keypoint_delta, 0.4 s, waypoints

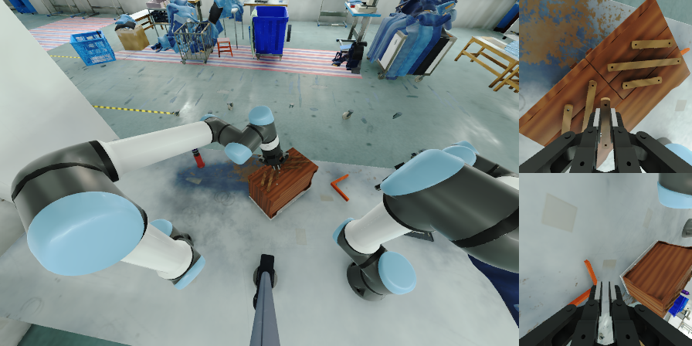R 553 660 423, -59 81 0, -79 -58 -18, 9. L 75 598 496, 26 96 7, 97 -25 -4, 11. Camera 856, 0 80 60, 100 0 0

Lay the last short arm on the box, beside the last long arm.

R556523461553522507538529513 L526506502440514483461500488
